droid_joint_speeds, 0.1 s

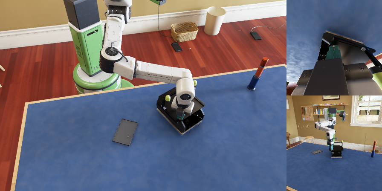R joints 50 89 -100 94 95 -77 110, 886 -78 878, -6 11 -99, -92 -40 1, 5. Torso joints 382. Base. Camera 1266 -677 1819, -49 44 -75, 67 74 0

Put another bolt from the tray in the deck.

[0.00, -0.01, 0.00, -0.01, -0.01, 0.00, 0.00, 1.00, 0.000, 0.000, 0.000, 0.00]
